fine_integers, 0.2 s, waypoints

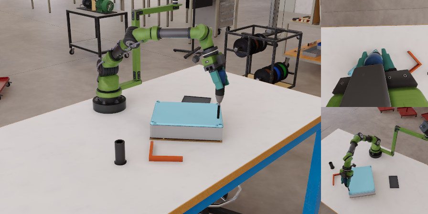R 624 93 261, 45 7 -89, 17 -99 1, 41. Camera 1523 -1155 803, -65 65 -39, 71 71 0
62394,9281,26070,-30156,-2632,-7321,4124

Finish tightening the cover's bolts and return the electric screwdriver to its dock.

58776,6210,26558,-30177,-2651,-7308,135
